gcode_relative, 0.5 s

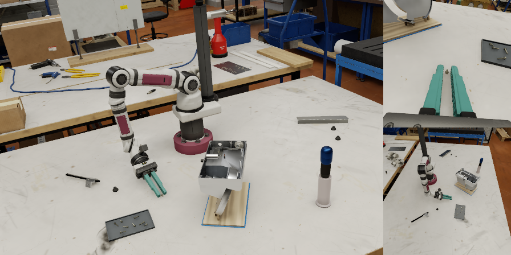R 277 -238 13, 90 17 -41, 19 -98 0, 13. Camera 1382 -471 818, -85 29 -45, 37 92 -10

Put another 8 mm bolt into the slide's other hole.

G91 G1 X0.0 Y0.0 Z0.0 A0.0 B0.0 C0.0 S0.0
